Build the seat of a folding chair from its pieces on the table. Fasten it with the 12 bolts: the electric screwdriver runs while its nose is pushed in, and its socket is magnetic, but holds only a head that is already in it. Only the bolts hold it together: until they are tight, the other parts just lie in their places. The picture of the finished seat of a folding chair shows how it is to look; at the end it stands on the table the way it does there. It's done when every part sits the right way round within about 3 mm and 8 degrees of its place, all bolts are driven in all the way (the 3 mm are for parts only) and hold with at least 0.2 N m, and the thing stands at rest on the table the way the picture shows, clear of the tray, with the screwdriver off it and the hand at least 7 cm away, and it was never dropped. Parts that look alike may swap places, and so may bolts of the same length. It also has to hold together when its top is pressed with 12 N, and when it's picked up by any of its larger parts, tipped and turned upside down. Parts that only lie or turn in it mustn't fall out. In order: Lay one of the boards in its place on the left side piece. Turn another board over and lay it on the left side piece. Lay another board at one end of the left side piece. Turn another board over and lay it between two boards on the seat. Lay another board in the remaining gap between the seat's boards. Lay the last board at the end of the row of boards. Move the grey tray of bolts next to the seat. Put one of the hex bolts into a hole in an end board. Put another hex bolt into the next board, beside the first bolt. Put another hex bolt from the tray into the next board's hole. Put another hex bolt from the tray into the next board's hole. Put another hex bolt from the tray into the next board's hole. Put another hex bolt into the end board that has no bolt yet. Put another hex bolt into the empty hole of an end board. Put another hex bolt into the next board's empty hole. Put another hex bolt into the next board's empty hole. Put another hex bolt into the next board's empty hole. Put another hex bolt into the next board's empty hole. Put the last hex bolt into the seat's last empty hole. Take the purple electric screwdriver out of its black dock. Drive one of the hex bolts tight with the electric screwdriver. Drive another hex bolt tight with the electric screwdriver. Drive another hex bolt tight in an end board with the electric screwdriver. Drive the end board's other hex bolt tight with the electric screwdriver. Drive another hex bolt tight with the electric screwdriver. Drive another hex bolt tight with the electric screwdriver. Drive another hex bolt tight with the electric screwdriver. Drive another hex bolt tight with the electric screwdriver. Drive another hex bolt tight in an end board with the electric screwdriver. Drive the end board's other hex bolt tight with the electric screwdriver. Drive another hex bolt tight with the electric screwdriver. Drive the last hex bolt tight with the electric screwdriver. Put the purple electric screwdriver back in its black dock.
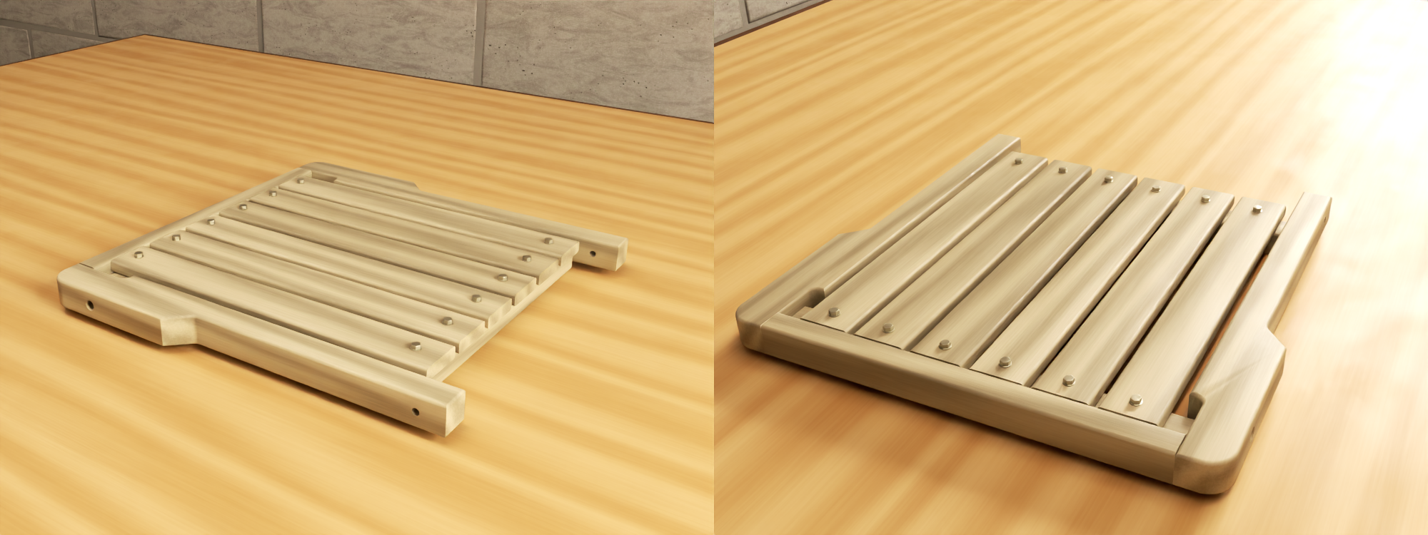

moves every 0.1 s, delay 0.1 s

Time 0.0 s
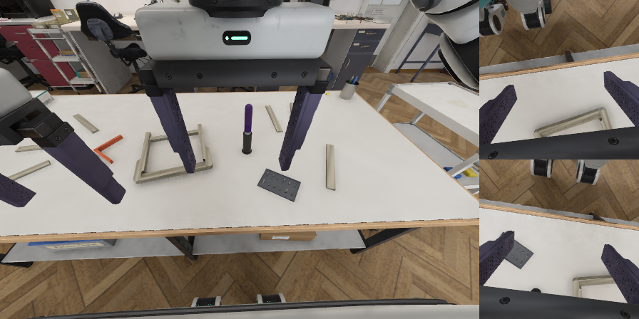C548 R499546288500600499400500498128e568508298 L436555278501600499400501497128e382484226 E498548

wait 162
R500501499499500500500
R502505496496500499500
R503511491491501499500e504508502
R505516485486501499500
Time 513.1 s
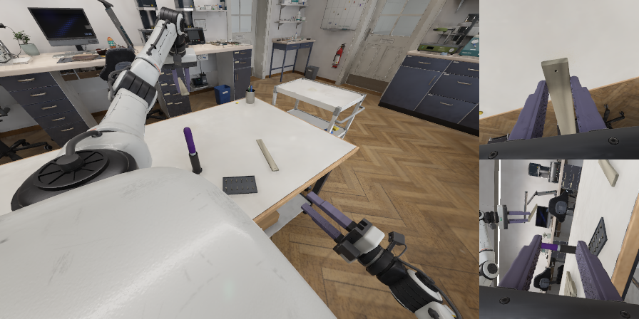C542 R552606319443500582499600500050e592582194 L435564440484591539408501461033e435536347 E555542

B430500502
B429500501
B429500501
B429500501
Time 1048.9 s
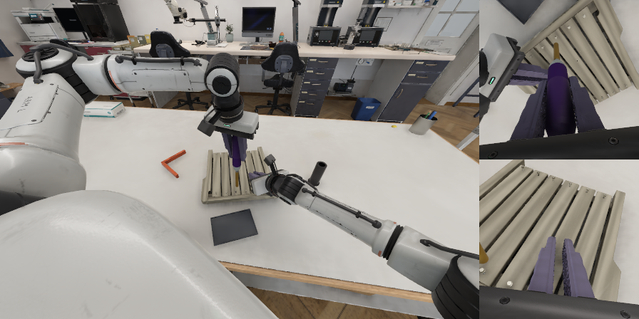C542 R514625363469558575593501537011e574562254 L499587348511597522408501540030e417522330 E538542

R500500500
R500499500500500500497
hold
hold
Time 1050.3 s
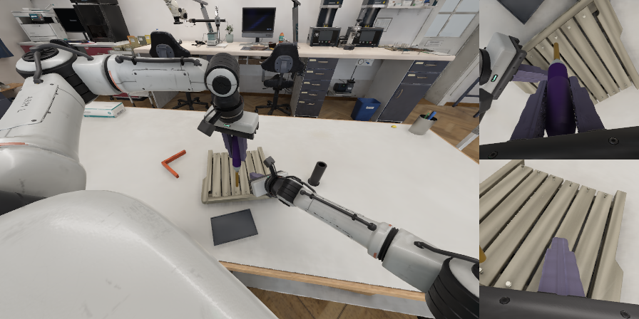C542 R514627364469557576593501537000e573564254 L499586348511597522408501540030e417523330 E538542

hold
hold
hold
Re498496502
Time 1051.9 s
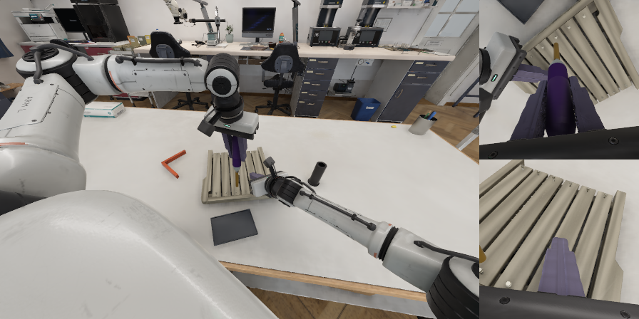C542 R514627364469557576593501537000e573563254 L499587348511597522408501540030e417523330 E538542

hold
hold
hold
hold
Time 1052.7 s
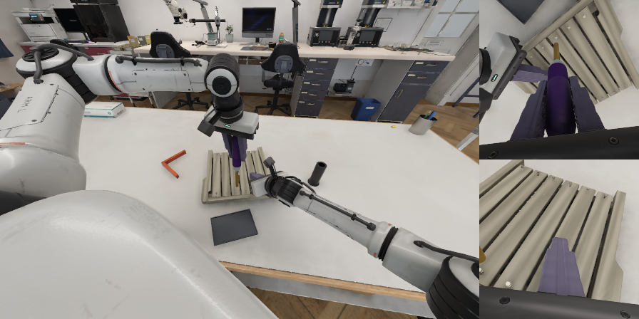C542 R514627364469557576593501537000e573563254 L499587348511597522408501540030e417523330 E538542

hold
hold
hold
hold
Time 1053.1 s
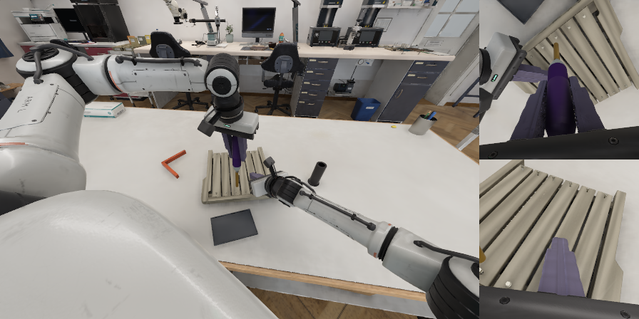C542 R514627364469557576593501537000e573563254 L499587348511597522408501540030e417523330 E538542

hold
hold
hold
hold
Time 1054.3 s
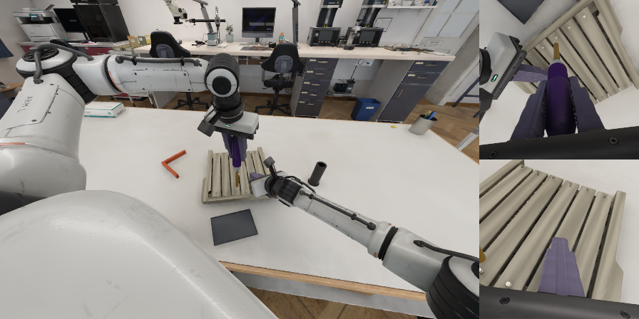C542 R514627364469557576593501537000e573563254 L499587348511597522408501540030e417523330 E538542

hold
hold
hold
hold
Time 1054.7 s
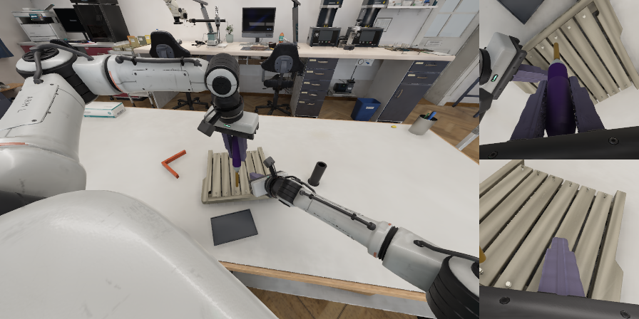C542 R514627364469557576593501537000e573563254 L499587348511597522408501540030e417523330 E538542

hold
hold
hold
hold
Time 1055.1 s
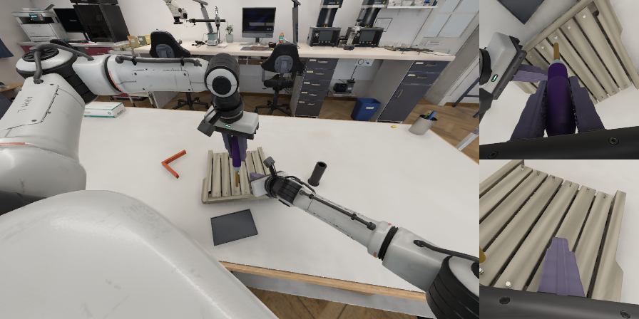C542 R514627364469557576593501537000e573563254 L499587348511597522408501540030e417523330 E538542

hold
hold
hold
hold
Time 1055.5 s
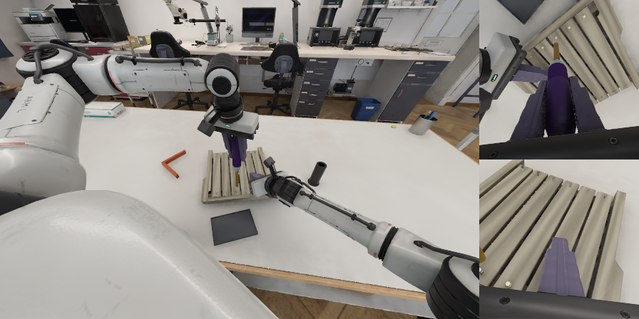C542 R514627364469557576593501537000e573563254 L499587348511597522408501540030e417523330 E538542

hold
hold
hold
hold
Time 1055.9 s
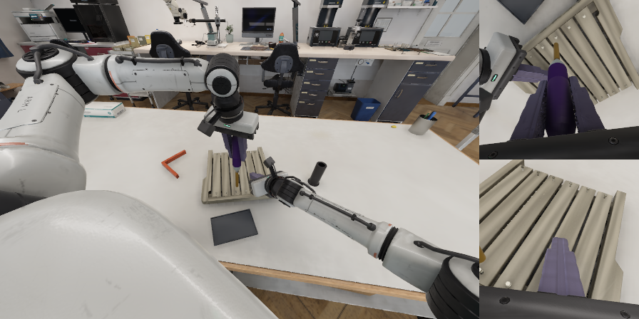C542 R514627364469557576593501537000e573563254 L499587348511597522408501540030e417523330 E538542

hold
hold
hold
hold
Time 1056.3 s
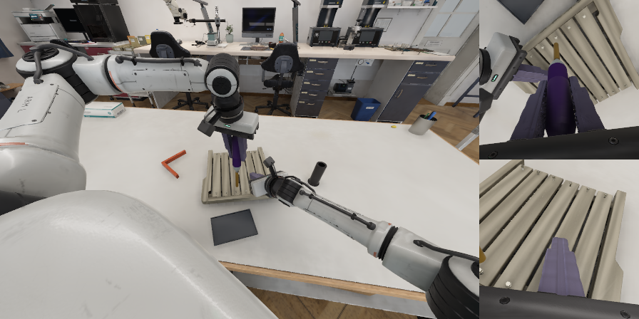C542 R514627364469557576593501537000e573563254 L499587348511597522408501540030e417523330 E538542

hold
hold
hold
hold
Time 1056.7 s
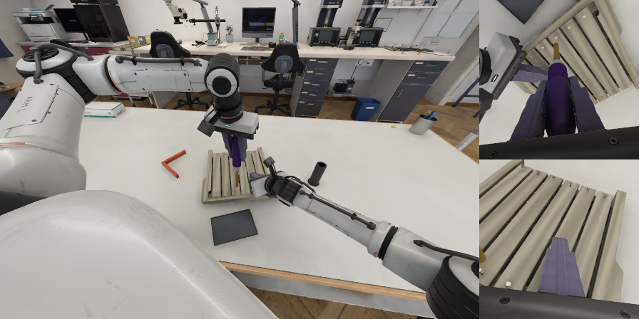C542 R513627364469557576593501537000e573563255 L499587348511597522408501540030e417523330 E538542

hold
hold
hold
hold
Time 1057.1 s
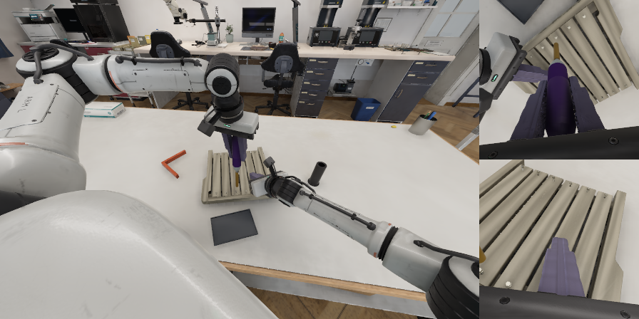C542 R514627364469557576593501537000e573563254 L499587348511597522408501540030e417523330 E538542

hold
hold
hold
hold
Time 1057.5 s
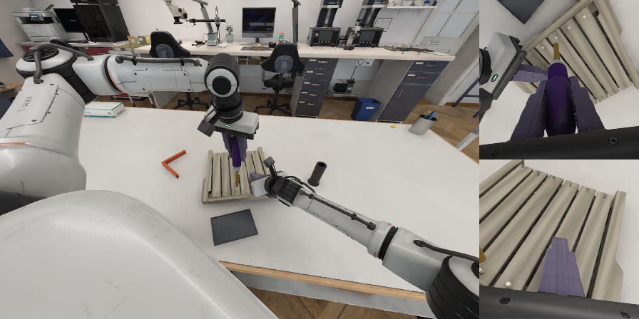C542 R514627364469557576593501537000e573563254 L499587348511597522408501540030e417523330 E538542

hold
hold
hold
hold
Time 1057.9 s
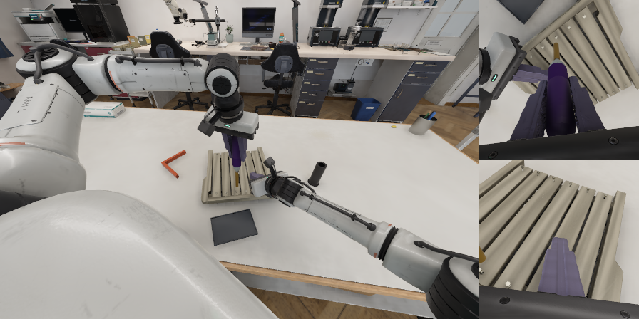C542 R514627364469557576593501537000e573563254 L499587348511597522408501540030e417523330 E538542

hold
hold
hold
hold
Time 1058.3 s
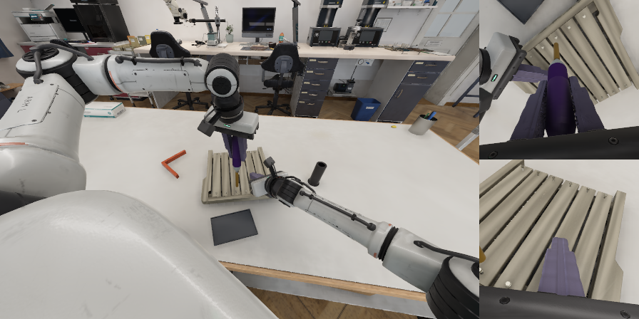C542 R514627364469557576593501537000e573563254 L499587348511597522408501540030e417523330 E538542

hold
hold
hold
hold
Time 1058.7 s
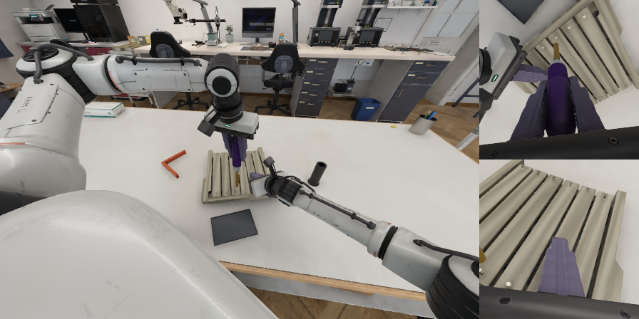C542 R513627364469557576593501537000e573563255 L499587348511597522408501540030e417523330 E538542

hold
hold
hold
hold
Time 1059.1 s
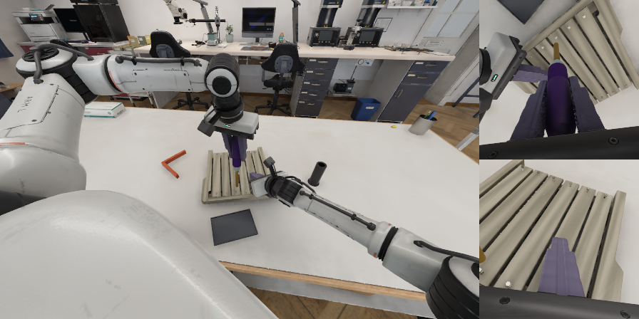C542 R514627364469557576593501537000e573563254 L499587348511597522408501540030e417523330 E538542

hold
hold
hold
hold
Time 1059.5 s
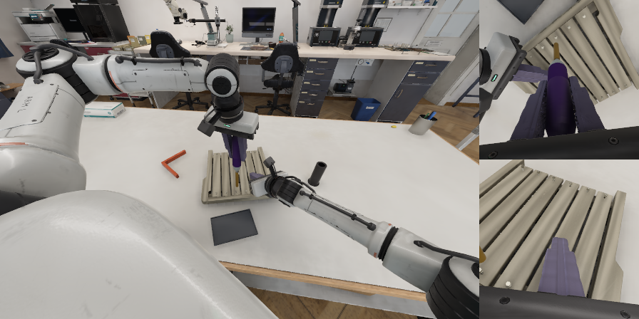C542 R514627364469557576593501537000e573563254 L499587348511597522408501540030e417523330 E538542

hold
hold
hold
hold
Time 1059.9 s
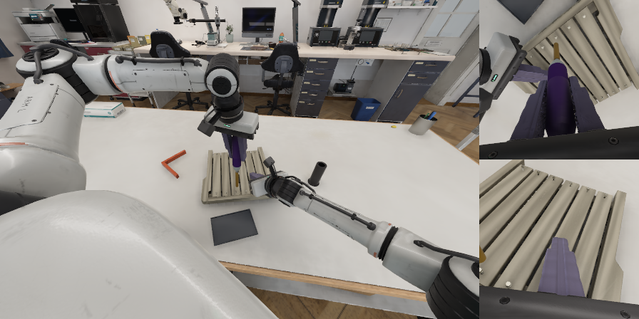C542 R514627364469557576593501537000e573563254 L499587348511597522408501540030e417523330 E538542

hold
hold
hold
hold
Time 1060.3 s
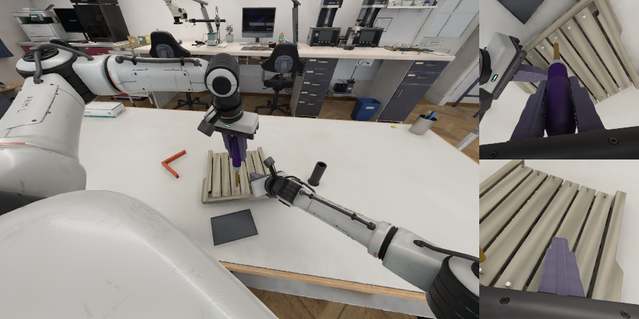C542 R514627364469557576593501537000e573563254 L499587348511597522408501540030e417523330 E538542

hold
hold
hold
hold
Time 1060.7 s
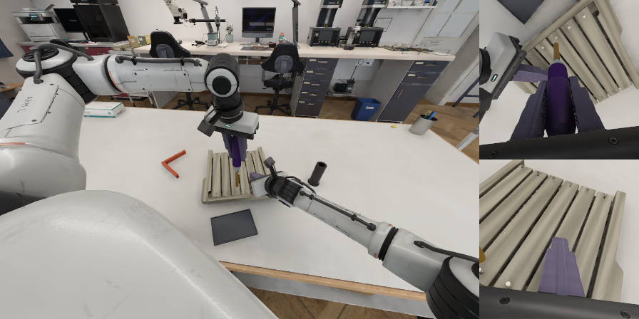C542 R514627364469557576593501537000e573563254 L499587348511597522408501540030e417523330 E538542

hold
hold
hold
hold
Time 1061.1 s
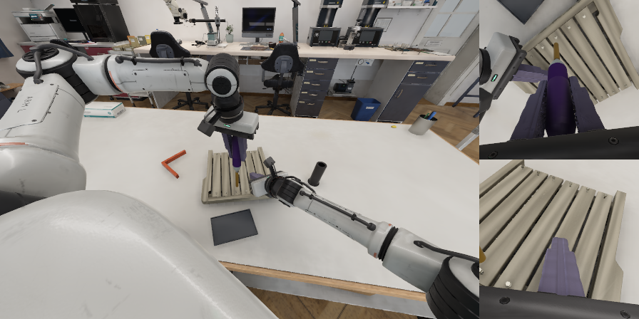C542 R514627364469557576593501537000e573563254 L499587348511597522408501540030e417523330 E538542

hold
hold
hold
hold
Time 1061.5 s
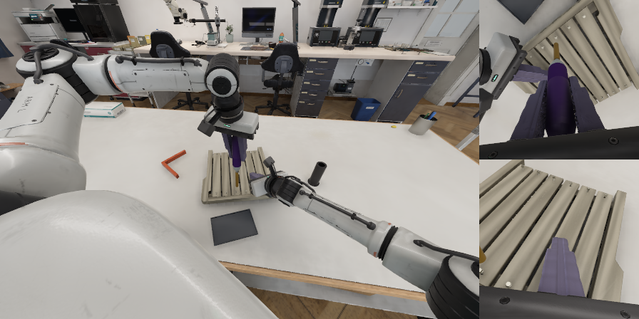C542 R513627364469557576593501537000e573563254 L499587348511597522408501540030e417523330 E538542

hold
hold
hold
hold
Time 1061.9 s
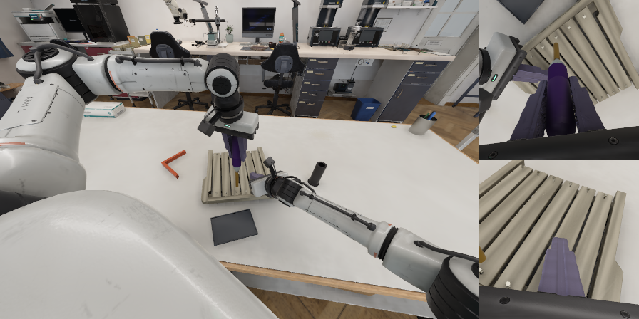C542 R514627364469557576593501537000e573563254 L499587348511597522408501540030e417523330 E538542

hold
hold
hold
hold
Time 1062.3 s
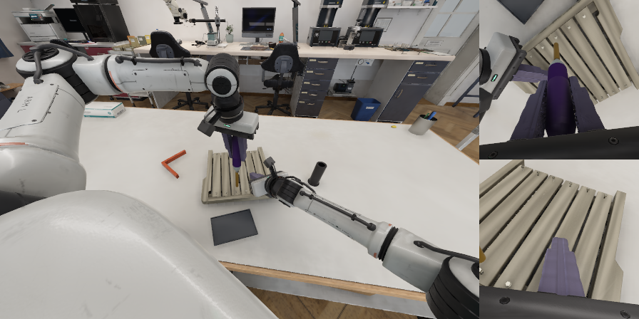C542 R514627364469557576593501537000e573563254 L499587348511597522408501540030e417523330 E538542

hold
hold
hold
hold
